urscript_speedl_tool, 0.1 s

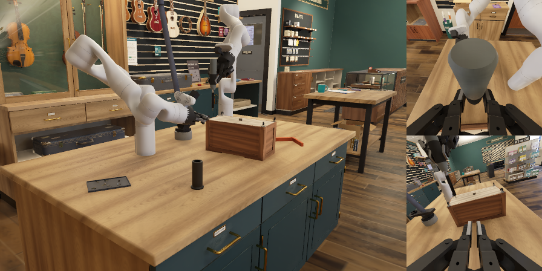R -3 242 1272, 56 24 79, 76 23 -60, 8. L 51 100 1457, -44 64 -63, -81 1 58, 30. Camera 464, 0 24 97, 100 -1 0

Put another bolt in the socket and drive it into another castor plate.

speedl(in_tool([-0.072, -0.003, -0.083, -0.10, -0.33, 0.61]), a=5) # right
rq_move(228) # right
speedl(in_tool([-0.145, 0.161, -0.076, -0.11, 0.00, 0.10]), a=5) # left
rq_move(255) # left
